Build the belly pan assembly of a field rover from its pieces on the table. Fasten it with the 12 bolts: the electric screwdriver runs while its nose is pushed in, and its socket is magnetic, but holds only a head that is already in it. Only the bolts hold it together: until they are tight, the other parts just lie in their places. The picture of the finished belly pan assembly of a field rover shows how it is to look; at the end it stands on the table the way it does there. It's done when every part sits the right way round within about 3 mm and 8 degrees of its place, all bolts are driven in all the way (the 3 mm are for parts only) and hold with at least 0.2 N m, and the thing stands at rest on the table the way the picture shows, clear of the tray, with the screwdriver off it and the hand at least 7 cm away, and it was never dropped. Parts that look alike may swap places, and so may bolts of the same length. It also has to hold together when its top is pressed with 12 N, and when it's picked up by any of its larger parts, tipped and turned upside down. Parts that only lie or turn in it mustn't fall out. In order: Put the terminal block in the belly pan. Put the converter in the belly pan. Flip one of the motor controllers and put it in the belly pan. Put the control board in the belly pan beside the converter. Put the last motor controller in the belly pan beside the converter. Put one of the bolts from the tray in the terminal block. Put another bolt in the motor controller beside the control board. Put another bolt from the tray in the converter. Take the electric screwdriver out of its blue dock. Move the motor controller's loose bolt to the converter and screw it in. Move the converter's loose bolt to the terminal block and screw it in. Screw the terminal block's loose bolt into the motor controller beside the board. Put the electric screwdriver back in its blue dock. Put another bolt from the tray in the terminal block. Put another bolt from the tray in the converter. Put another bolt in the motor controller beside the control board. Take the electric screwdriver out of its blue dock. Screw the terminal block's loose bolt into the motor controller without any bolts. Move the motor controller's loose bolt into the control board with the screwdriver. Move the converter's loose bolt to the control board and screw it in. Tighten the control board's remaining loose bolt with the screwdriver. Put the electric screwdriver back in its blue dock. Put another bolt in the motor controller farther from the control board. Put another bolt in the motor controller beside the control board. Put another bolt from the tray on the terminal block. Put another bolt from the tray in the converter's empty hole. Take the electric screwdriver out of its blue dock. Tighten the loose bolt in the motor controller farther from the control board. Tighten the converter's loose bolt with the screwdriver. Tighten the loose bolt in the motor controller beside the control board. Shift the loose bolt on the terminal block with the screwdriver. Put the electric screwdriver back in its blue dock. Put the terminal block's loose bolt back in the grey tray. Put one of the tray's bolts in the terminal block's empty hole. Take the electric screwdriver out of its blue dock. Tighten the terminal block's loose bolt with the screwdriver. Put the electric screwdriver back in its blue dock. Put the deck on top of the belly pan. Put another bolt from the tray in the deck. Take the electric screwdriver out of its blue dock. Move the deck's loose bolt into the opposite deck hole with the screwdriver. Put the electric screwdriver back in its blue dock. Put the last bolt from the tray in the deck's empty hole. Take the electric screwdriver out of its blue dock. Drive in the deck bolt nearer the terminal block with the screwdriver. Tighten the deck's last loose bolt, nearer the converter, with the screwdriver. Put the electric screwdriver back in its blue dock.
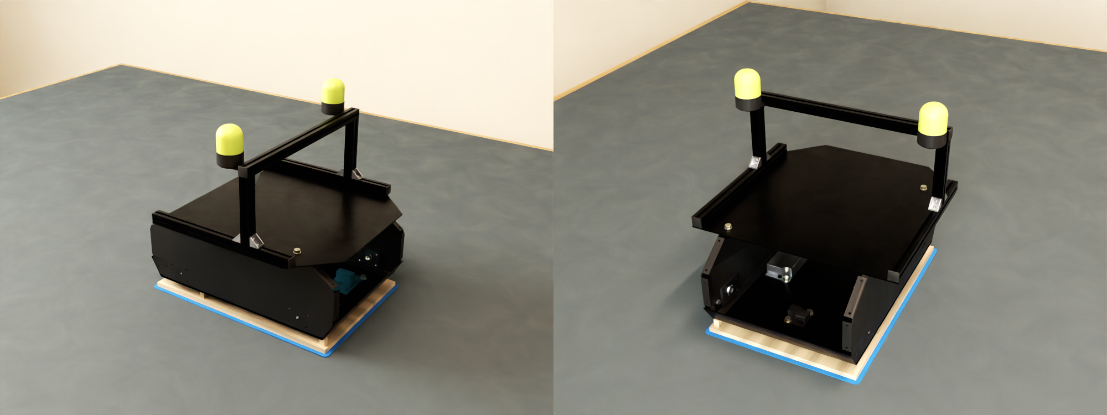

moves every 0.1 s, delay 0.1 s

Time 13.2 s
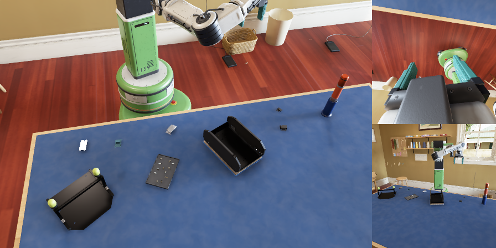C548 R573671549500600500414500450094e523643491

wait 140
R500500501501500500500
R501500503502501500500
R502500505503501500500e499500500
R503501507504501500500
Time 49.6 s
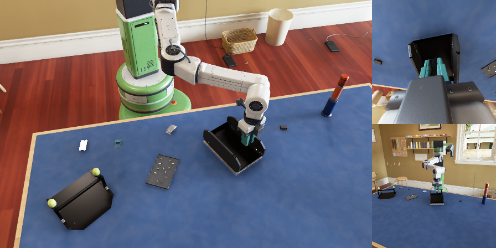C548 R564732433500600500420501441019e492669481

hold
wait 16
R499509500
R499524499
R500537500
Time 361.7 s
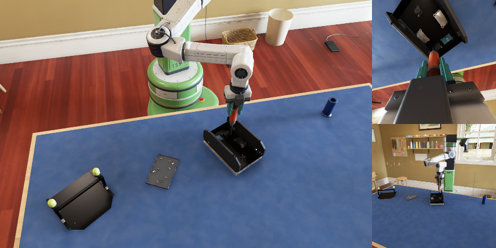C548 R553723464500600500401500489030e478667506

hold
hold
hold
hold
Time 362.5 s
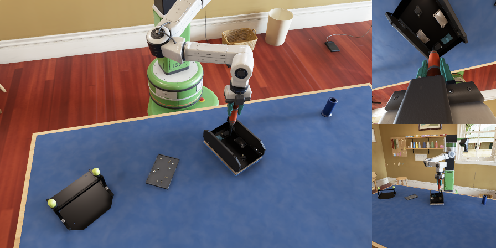C548 R553723464500600500401500489030e478667506

hold
hold
hold
hold
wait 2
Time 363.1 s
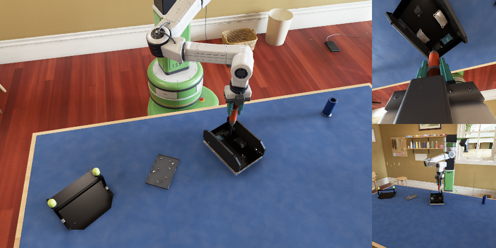C548 R553723464500600500401500489030e478667506

hold
hold
hold
hold
hold
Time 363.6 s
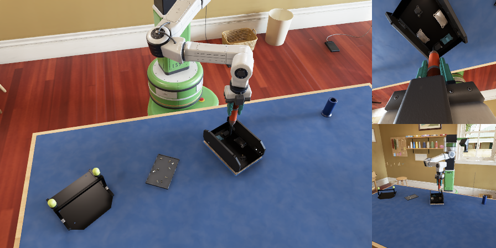C548 R553723464500600500401500489030e478667506

hold
hold
hold
hold
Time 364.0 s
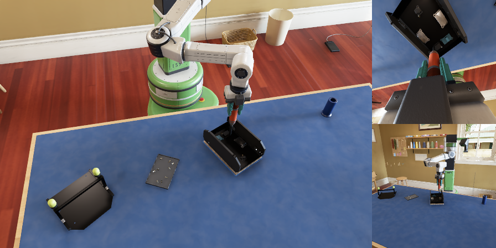C548 R553723464500600500401500489030e478667506

hold
hold
hold
hold
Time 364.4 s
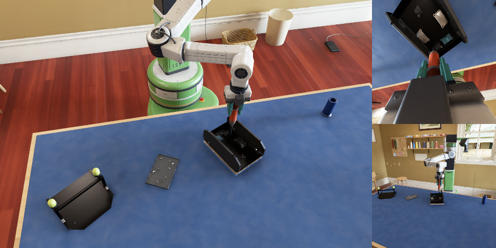C548 R553723464500600500401500489030e478667506

hold
hold
hold
hold
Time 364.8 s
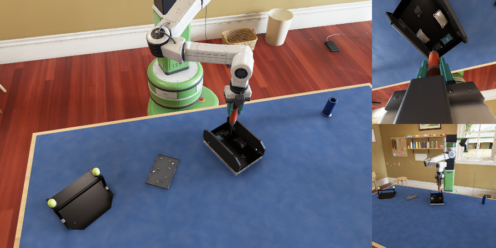C548 R553723464500600500401500489030e478667506

hold
hold
hold
hold
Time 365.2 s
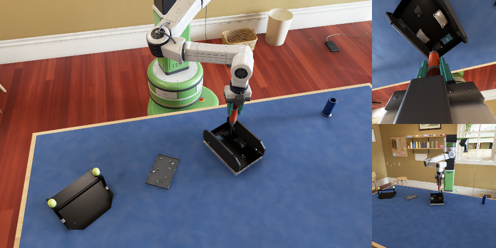C548 R553723464500600500401500489030e478667506

R501502500
R501499500
R501495500
R501489501
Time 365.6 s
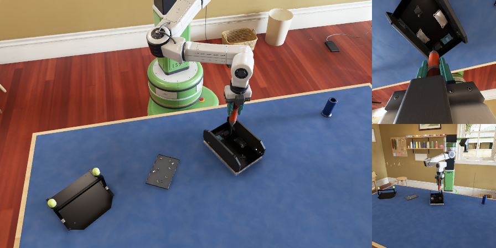C548 R553723464499600501401499489030e478667506

R501480501
R492479502499500498500
R479485503499500497500
R473491504498500496500
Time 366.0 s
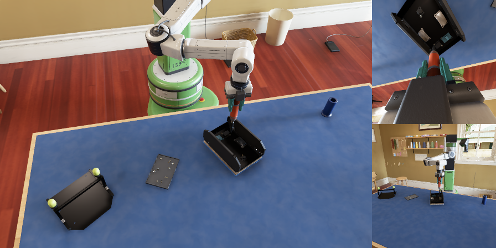C548 R552717464501600500401501488030e477665506

R475496504498500496500
R483499503499500497500
Re493498506
R498499500
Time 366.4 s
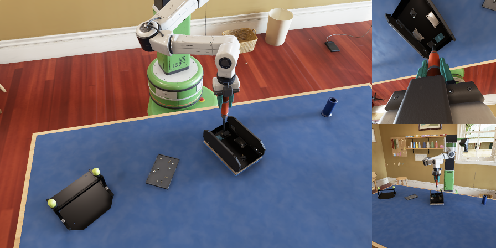C548 R542715466507600498401507489030e467666515

hold
hold
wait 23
R501499500
R507504487501501501500
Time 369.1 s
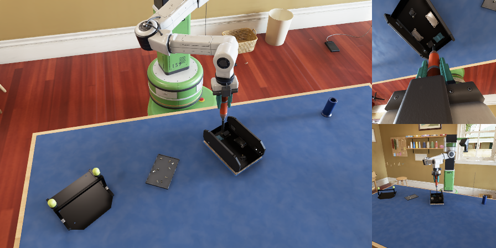C548 R542715465507600498401506488030e467665514

R515510473501501503500
R514512475502500503500
R508511488501500503500
R503509496500500503500
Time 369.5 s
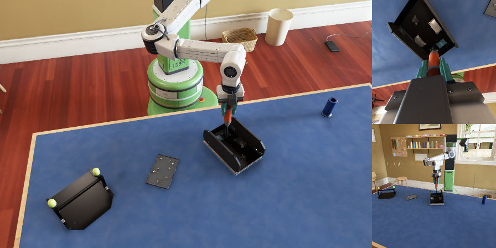C548 R547719457503600500401503489030e476666507

R503508499501500502500
R502505499501500501500
R500503500
R500501501
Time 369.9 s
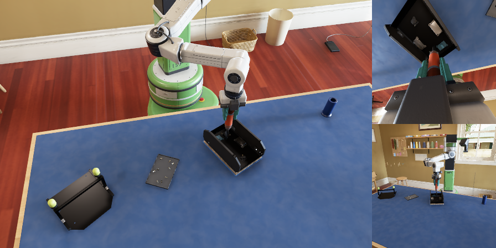C548 R548723456500600501401501489030e477667506

R500501501
hold
hold
hold
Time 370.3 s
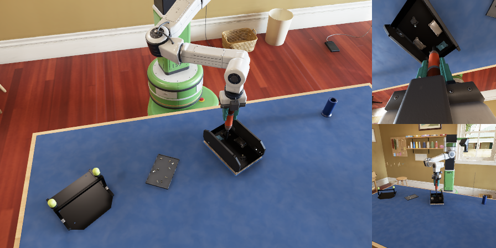C548 R548723456500600501401500489030e477667506

hold
hold
hold
R500500500
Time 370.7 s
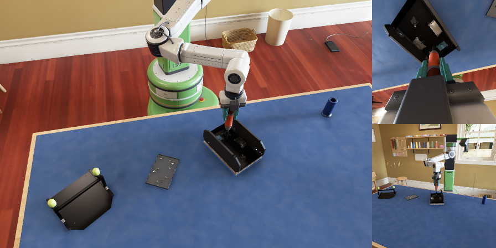C548 R548723456500600501401500489030e477667506

hold
hold
hold
hold
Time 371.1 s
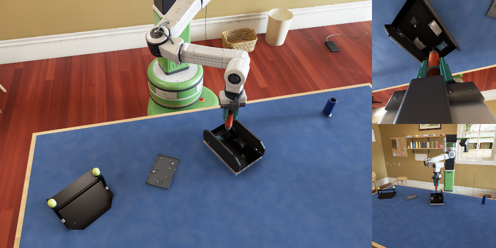C548 R548723456500600501401500489030e478667506

hold
hold
hold
hold
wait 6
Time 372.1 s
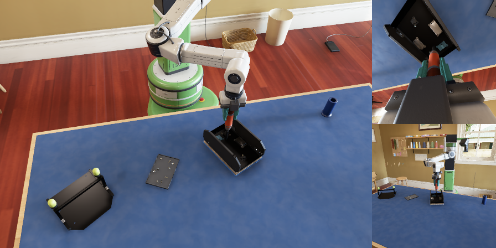C548 R548723456500600501401500489030e477667506

hold
hold
R499498500
R498494501499500499500
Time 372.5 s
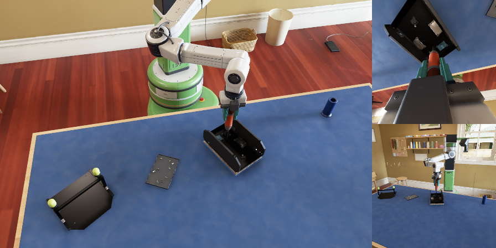C548 R548723456500600501401500489030e477667506

R495490506499500498500e490495506
R491489514499500497500
R488492520499500497500
R488495522499501497500
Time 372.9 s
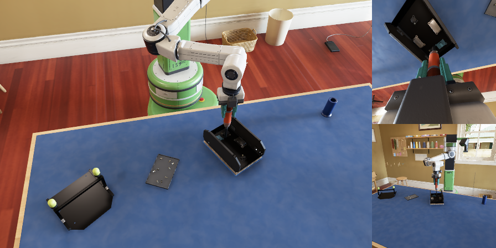C548 R545720460504600499401504489030e471667511

R491499517499500498500
R495503508
R499504502
R500502500
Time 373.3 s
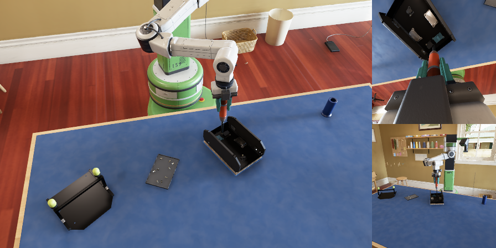C548 R542720466506600498401506489030e467669515

R500501500
R500500501
R500500501
R499500500
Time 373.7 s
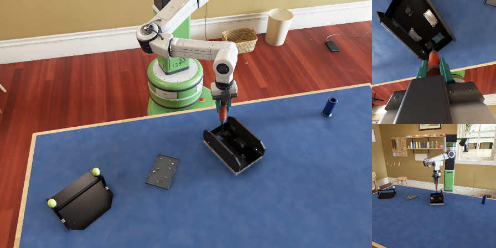C548 R542721466506600498401506489030e467669516

hold
hold
R500499501
hold
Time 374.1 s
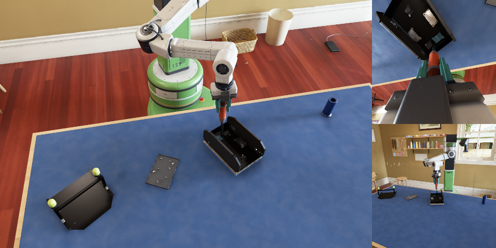C548 R541722466506600498401506489030e467669516

hold
R499499500
hold
hold
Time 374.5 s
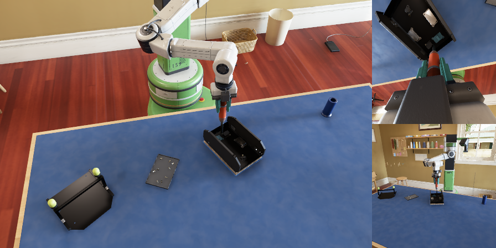C548 R541722466506600498401506489030e467670516

hold
hold
hold
hold
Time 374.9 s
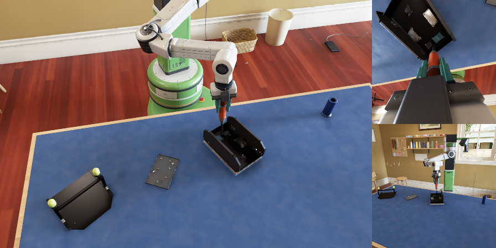C548 R541722466506600498401506489030e467670516

hold
R498500501499501499500e496499503
R493500503497501495500
R489501505496500491500
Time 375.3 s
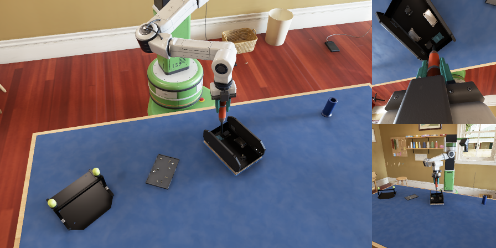C548 R541722466508600497401508490030e466669517

R488502505496500491500
R489502505496500492500
R488503505496500491500
R488503505496500491500
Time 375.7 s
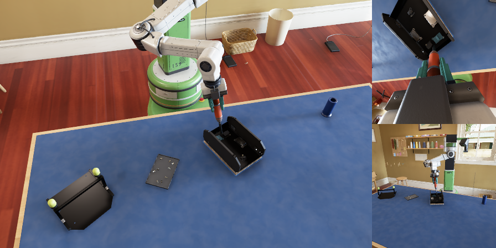C548 R535723468522597491403521489030e459675528

R488504505496500491500
R489504506496500491500
R489505506496500491500
R490505506496500491500
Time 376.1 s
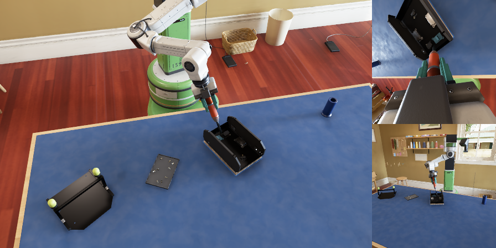C548 R530725471536592485407534487030e453682542

R490506505497500492500
R492506504497500492500
R493505504497500493500
R495504504498500495500
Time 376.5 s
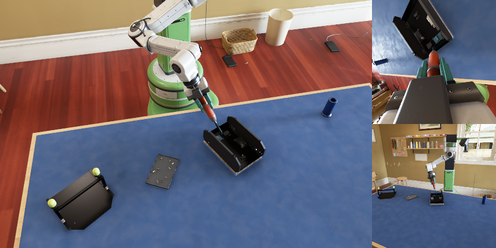C548 R526727473547586480412545485030e452688554

R496504502498500496500e498504511
R497503501499500496500
hold
hold
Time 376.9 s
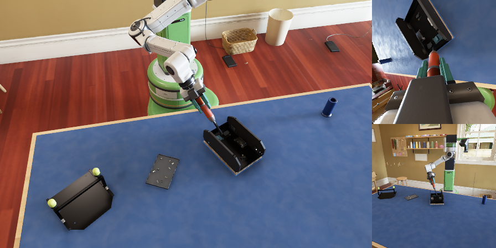C548 R524728473553582477415550484030e451691561

hold
hold
hold
hold
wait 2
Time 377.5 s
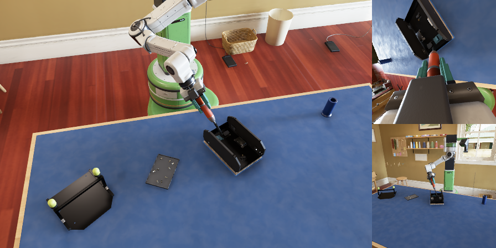C548 R525728473552582477415550484030e451691561

hold
hold
hold
hold
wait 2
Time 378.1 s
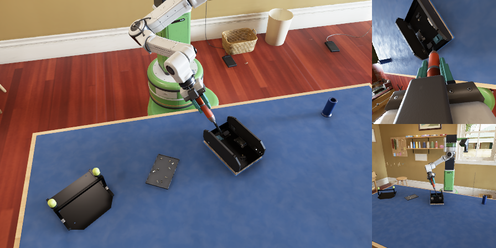C548 R525728473552582477415550484030e451691561

hold
hold
hold
hold
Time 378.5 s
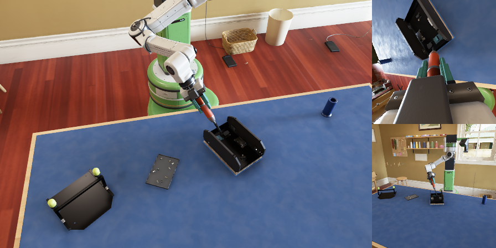C548 R525728473552582477415550484030e451691561

hold
hold
hold
hold
R501499501501499501500
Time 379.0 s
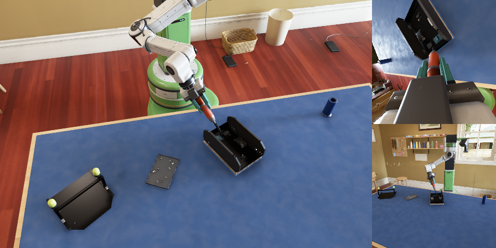C548 R525728473552582477415550484030e451691561

R502497500502499503500
R504494499503499505500
R507491497504500507500
R509490496504500509500
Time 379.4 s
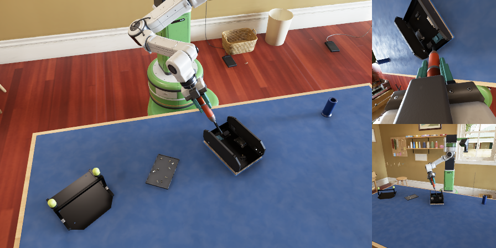C548 R526727473548585480412546485030e451688555

R512489494505500511500
R514487492505500512500
R517486492506500513500
R519487492506500514500
